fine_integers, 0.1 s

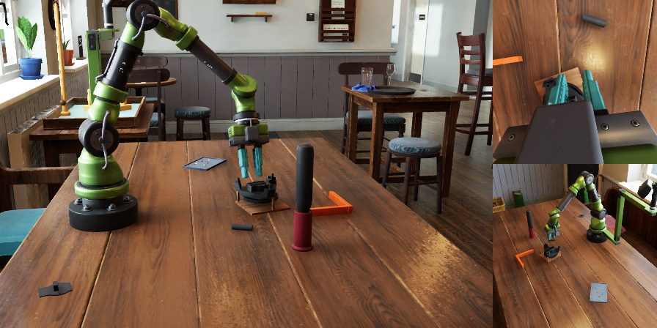R 377 -4 113, 5 -34 -94, -99 -15 0, 25. Camera 201 -1313 489, 12 96 -26, 99 -12 0
37708,-386,11271,21894,-18874,3823,2507

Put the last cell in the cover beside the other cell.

36861,-2075,11151,17543,-22294,3229,2507
